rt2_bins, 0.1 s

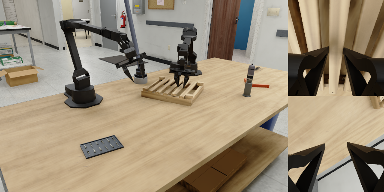R 402 -339 196, 39 15 -91, 40 86 32, 46. L 358 30 61, 0 0 -100, -92 -39 0, 28. Camera 1199 -961 512, -71 59 -37, 64 77 0

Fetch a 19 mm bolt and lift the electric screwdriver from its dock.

0 128 128 129 128 127 128 77 128 128 128 128 128 128 185
